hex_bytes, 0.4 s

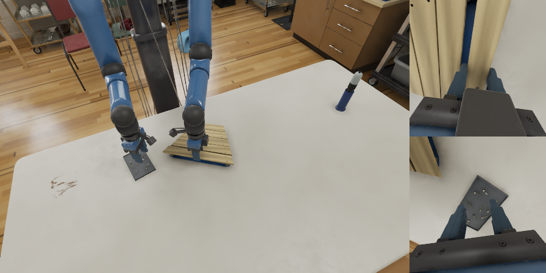R -300 743 543, 0 100 1, -24 1 -97, 44. L -72 780 566, -1 100 0, -24 0 -97, 38. Base. Camera 832, -4 76 64, 100 6 0

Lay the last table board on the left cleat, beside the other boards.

80080080080080080087E8077FF880800800800FFF800800800
